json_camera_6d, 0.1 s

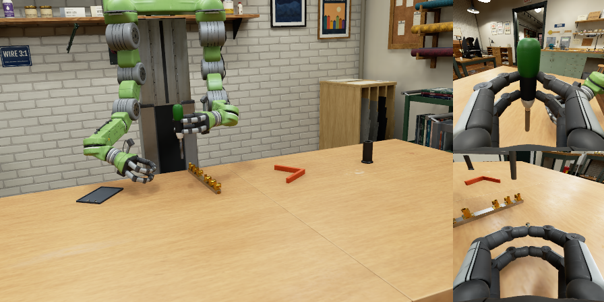R -260 89 1399, 89 42 -19, -28 16 -94, 0, tips 19 -7 130, 18 6 130, -18 6 130, -18 -6 130. L -159 -87 1361, -66 20 -72, -75 -11 65, 21, tips 19 18 145, 18 -19 145, -18 -19 145, -18 18 145. Base. Camera 1242, -5 -97 -25
{"right": {"position": [-0.260, 0.089, 1.399], "rotation": [0.361, -0.894, -0.264, -0.284, 0.164, -0.945], "gripper": 0.000, "thumb": [0.019, -0.007, 0.130], "index": [0.018, 0.006, 0.130], "middle": [-0.018, 0.006, 0.130], "ring": [-0.018, -0.006, 0.130]}, "left": {"position": [-0.159, -0.087, 1.361], "rotation": [-0.049, -0.973, -0.227, -0.748, -0.115, 0.654], "gripper": 0.021, "thumb": [0.019, 0.018, 0.145], "index": [0.018, -0.019, 0.145], "middle": [-0.018, -0.019, 0.145], "ring": [-0.018, 0.018, 0.145]}, "base": [0.000, 0.000, 0.000]}

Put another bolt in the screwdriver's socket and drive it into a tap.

{"right": {"position": [-0.229, 0.084, 1.404], "rotation": [0.201, -0.944, -0.261, -0.303, 0.194, -0.933], "gripper": 0.001, "thumb": [0.019, -0.003, 0.127], "index": [0.018, 0.000, 0.126], "middle": [-0.018, -0.002, 0.126], "ring": [-0.018, 0.002, 0.126]}, "left": {"position": [-0.160, -0.088, 1.361], "rotation": [-0.049, -0.973, -0.227, -0.748, -0.115, 0.654], "gripper": 0.006, "thumb": [0.019, -0.013, 0.128], "index": [0.017, 0.024, 0.118], "middle": [-0.019, 0.024, 0.118], "ring": [-0.019, -0.025, 0.115]}, "base": [0.000, 0.000, 0.000]}
